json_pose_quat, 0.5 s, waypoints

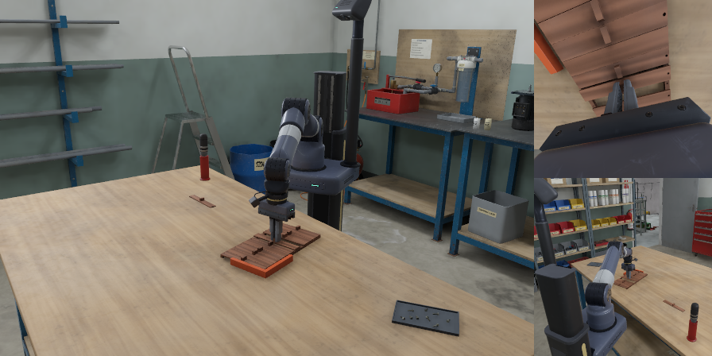R 693 176 30, 0 -1 -100, -15 -99 1, 7. Base. Camera 1920 819 660, -84 -46 -30, -48 88 0
{"arm": {"position": [0.693, 0.176, 0.030], "rotation": [0.004, 0.997, -0.076, 0.001], "gripper": 0.007}, "base": [0.000, 0.000, 0.000]}

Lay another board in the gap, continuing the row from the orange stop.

{"arm": {"position": [0.695, 0.176, 0.026], "gripper": 0.004}}
